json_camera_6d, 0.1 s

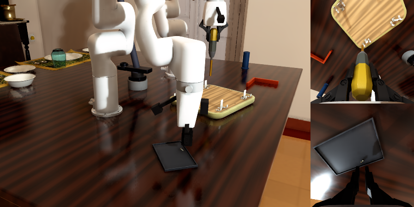R 95 98 871, -1 93 36, 16 -35 92, 13. L 264 -308 1332, 1 94 35, -99 5 -10, 31. Camera 454, 0 -93 -35
{"right": {"position": [0.095, 0.098, 0.871], "rotation": [-0.986, -0.064, 0.151, 0.164, -0.354, 0.921], "gripper": 0.013}, "left": {"position": [0.264, -0.308, 1.332], "rotation": [0.114, 0.345, -0.932, -0.993, 0.048, -0.104], "gripper": 0.031}}

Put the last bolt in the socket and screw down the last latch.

{"right": {"position": [0.095, 0.100, 0.872], "rotation": [-0.987, -0.062, 0.150, 0.162, -0.352, 0.922], "gripper": 0.013}, "left": {"position": [0.264, -0.309, 1.331], "rotation": [0.115, 0.345, -0.932, -0.993, 0.048, -0.104], "gripper": 0.000}}
